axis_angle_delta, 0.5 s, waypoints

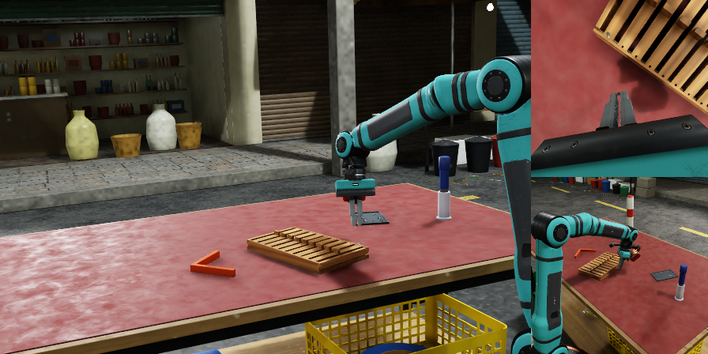R 655 57 68, -21 15 -97, 58 81 0, 6. Base. Camera -666 1140 532, 85 -50 -19, -52 -85 -5

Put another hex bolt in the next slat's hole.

position: -4.8 5.1 0.2; rotation: 0.32 0.20 -0.93 42.2; gripper: 0.5
base: 0.0 0.0 0.0
